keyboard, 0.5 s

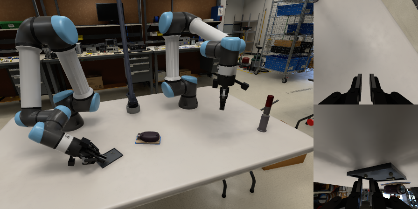R -278 548 605, 76 64 13, -17 0 99, 12. L 302 357 738, 1 100 0, -39 0 -92, 14. Camera 581, -2 43 91, 100 4 0

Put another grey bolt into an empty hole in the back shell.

R> f6 x6
